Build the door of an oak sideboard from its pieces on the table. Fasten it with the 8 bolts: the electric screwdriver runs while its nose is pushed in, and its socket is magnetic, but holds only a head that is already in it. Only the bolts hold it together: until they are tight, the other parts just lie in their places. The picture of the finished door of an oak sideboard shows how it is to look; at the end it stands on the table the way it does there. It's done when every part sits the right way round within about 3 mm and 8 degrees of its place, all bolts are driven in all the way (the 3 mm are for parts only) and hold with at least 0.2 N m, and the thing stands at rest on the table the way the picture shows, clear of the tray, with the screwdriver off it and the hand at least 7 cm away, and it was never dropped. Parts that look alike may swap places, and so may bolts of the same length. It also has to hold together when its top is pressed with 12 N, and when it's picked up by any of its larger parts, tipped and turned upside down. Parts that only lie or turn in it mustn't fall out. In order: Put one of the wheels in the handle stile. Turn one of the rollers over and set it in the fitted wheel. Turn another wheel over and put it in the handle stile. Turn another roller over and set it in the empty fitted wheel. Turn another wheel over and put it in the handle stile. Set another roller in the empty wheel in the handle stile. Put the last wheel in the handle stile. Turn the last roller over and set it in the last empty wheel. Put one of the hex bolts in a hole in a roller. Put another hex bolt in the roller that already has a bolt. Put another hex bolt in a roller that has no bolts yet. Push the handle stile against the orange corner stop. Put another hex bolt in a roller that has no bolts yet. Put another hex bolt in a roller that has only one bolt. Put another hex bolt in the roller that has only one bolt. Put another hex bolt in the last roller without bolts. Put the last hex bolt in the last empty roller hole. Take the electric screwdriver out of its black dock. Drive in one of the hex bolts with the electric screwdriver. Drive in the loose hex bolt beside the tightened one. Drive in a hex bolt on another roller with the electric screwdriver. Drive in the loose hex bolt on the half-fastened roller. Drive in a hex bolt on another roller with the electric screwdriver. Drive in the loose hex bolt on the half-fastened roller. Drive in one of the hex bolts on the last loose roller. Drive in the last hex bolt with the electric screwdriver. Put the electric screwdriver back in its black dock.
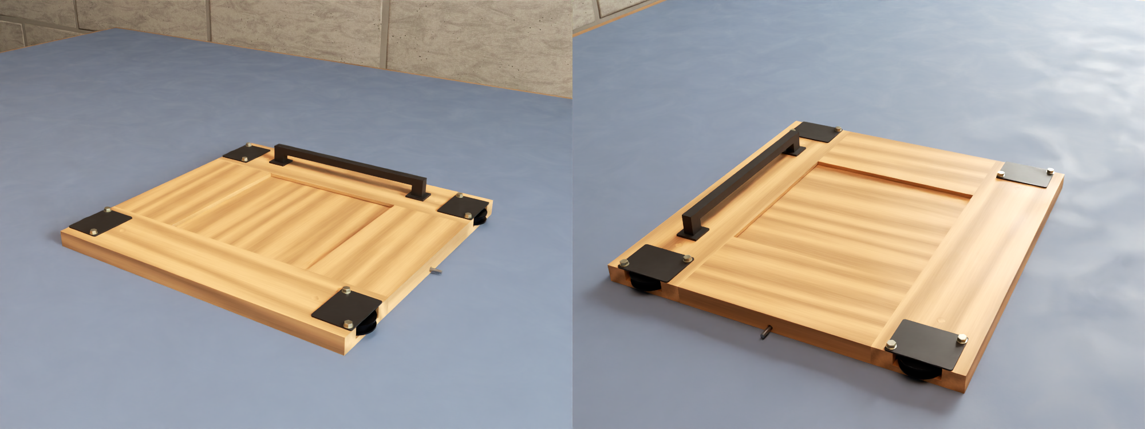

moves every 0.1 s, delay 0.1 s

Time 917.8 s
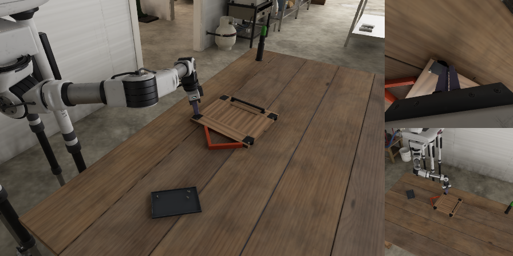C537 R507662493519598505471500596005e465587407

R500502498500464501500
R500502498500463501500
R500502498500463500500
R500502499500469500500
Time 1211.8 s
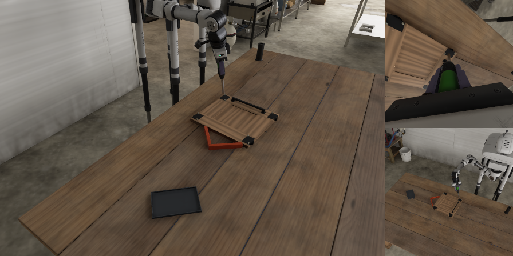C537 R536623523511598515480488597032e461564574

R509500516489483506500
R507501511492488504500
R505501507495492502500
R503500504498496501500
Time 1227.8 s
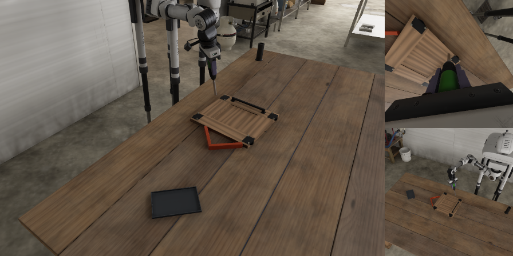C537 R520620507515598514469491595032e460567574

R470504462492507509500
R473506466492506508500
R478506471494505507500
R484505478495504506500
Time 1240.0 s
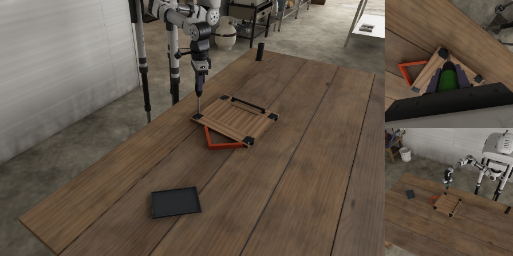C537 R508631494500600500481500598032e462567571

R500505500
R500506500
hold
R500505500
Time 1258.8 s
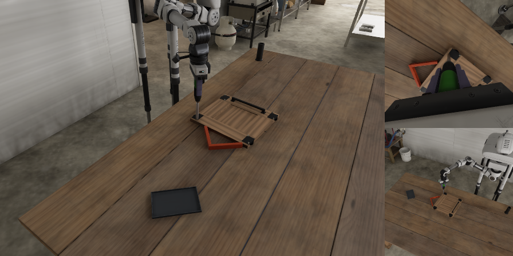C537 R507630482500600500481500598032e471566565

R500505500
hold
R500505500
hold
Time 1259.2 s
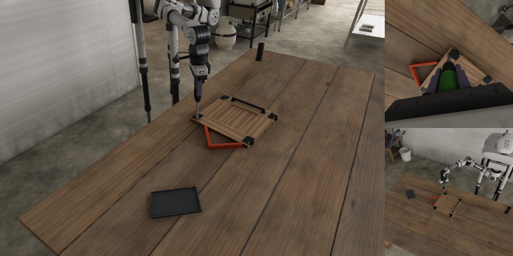C537 R507631482500600500481500598032e471567565

hold
R500505500
hold
hold
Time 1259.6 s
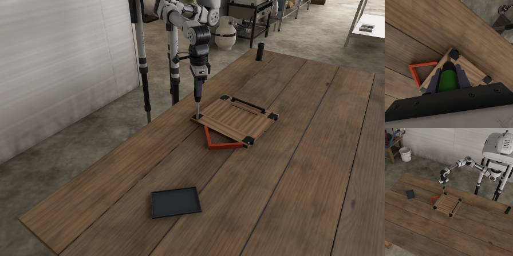C537 R507631482500600500481500598032e471567564

R500505500
hold
hold
R500505500
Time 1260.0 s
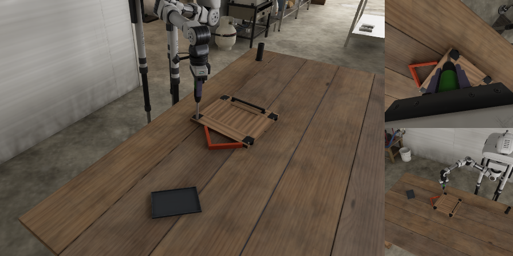C537 R507631482500600500481500598032e471567564

hold
hold
R500505500
hold
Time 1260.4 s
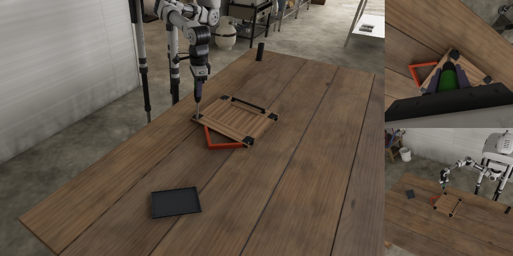C537 R507631482500600500481500598032e471567564

hold
R500505500
hold
hold
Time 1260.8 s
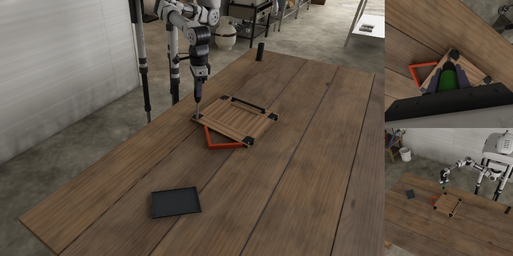C537 R507631482500600500481500598032e471567564

R500505500
hold
hold
hold
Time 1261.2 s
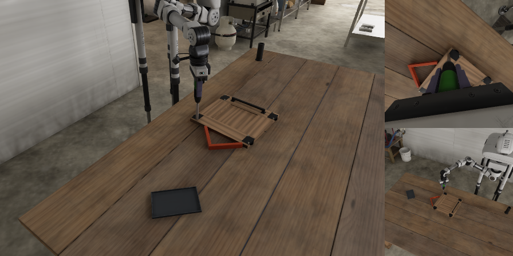C537 R507631482500600500480500598032e470567564

R500505500500500500500
Re504490501
hold
hold
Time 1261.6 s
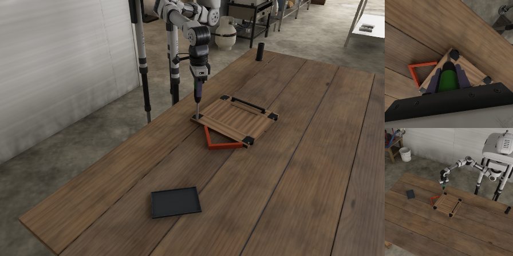C537 R507631482500600500480500598032e472564565

hold
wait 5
R499502500
R500500499
R501499498501500501500
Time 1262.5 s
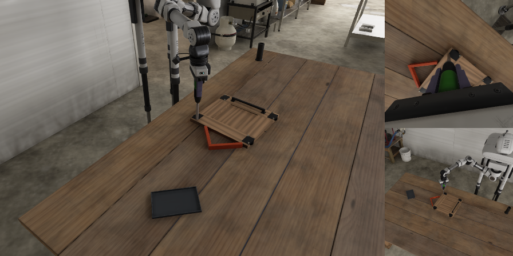C537 R507631482500600500480500598032e472564565

R504500497502500504500
R509502495504500508500
R513503492507499511500
R516504491508499514500
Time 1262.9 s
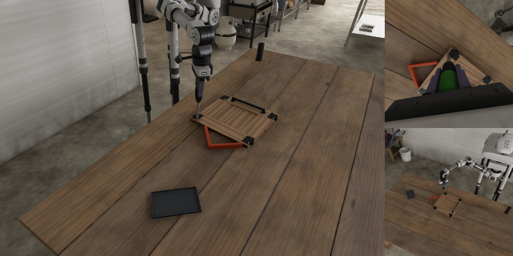C537 R510631481492600505480494598032e481564559

R517505491508500515500
R516505492507501513500
R512505493506501511500
R509504495505501508500
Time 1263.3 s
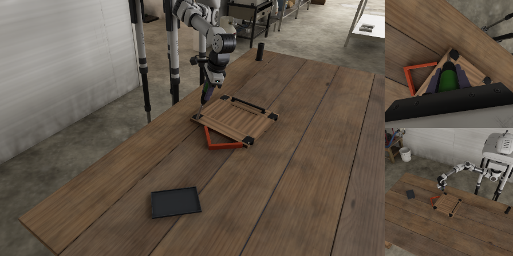C537 R516632477473595516483479596032e499568550

R506502497503500505500
R503499499501500502500
R501496500
hold
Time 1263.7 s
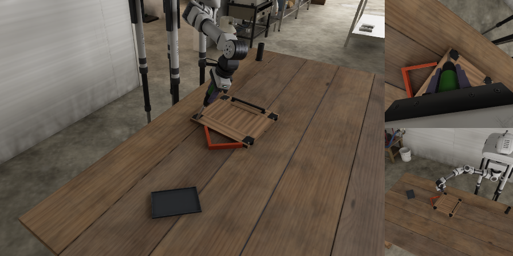C537 R518633476466592520485474595032e504570548

R500497500
hold
hold
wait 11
R501494500
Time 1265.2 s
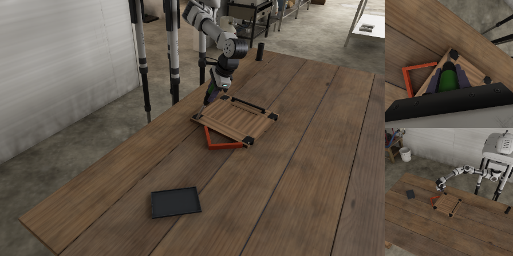C537 R518632476467592520485474595032e504569548

R502486500
R511481501499497499500
R524482504499494496500
R538484507498491494500
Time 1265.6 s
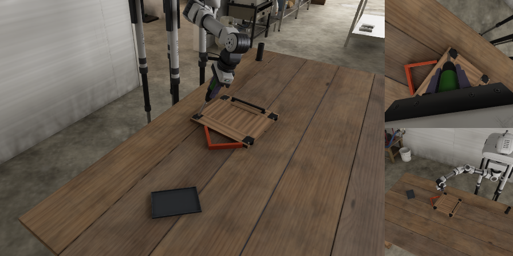C537 R523626476468593517481475595032e505566549

R546484508497490493500
R551485508497489493500
R553489508497489492500
R554494508498489491500
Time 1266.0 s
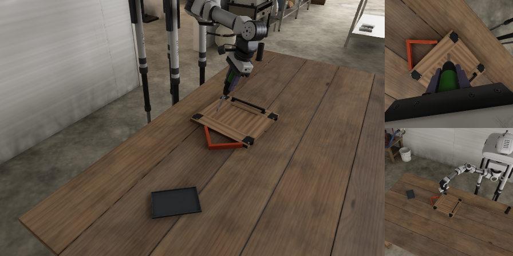C537 R543620479476597509464482592032e508561550

R553498509498489491500
R554500508498489491500
R555501508498489491500
R554503508499489492500
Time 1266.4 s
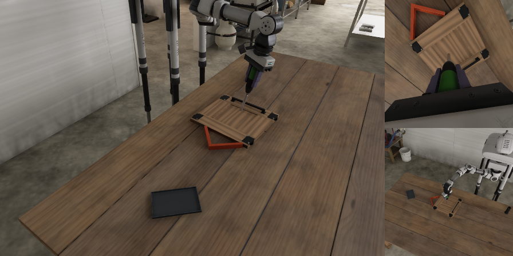C537 R565620483487599503449490585032e513562549

R551505507499490492500
R545505506499491493500
R537504505499493493500
R527503504499494495500
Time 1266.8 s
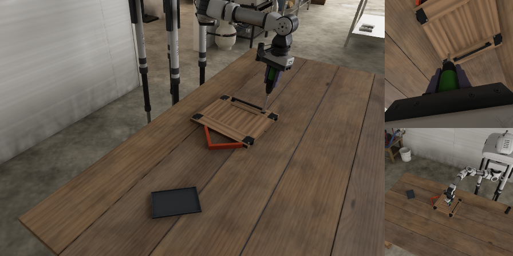C537 R584623485497600501437497578032e520564547

R518502503500496497500
R511501502500498498500
hold
hold
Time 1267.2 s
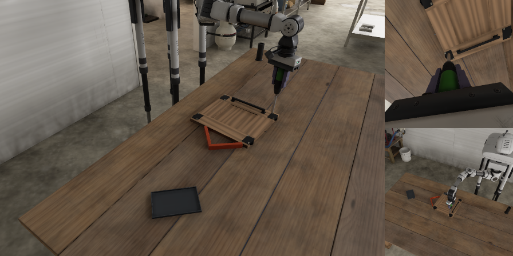C537 R589624486500600501434500575032e523566547

hold
R500499500
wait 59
R502501498
R504505493
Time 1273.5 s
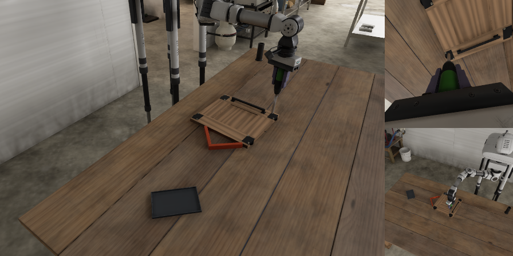C537 R589624486500600501434500576032e523566547

R506509491
R505510493
R502508497
R500506499
